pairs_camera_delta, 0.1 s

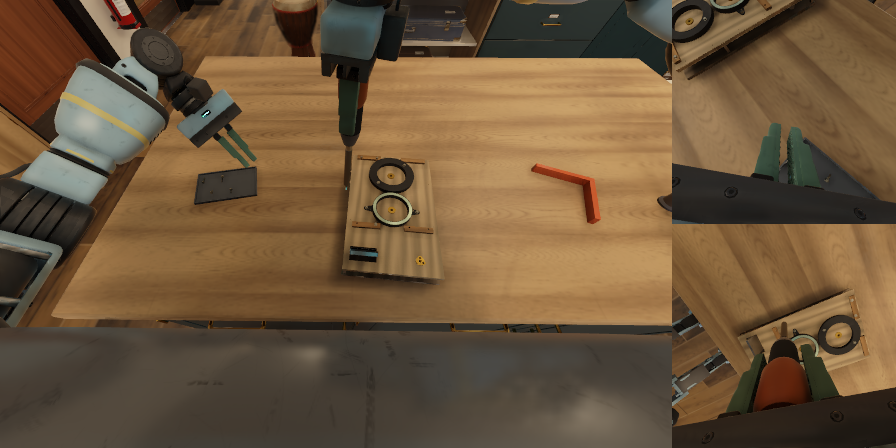R 21 -149 320, -2 50 86, 27 -83 49, 37. L -192 -141 510, 55 66 52, -72 68 -10, 9. Base. Camera 463, 0 -51 -86

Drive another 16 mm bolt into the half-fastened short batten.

R: position x=+14 y=+23 z=+6 rotation rx=-0.2 ry=+0.1 rz=-0.1 grip=-36 | L: position x=-47 y=+1 z=+17 rotation rx=+10.0 ry=-5.7 rz=+13.9 grip=+1 | base forward=+0 left=+0 turn_left=+0.0
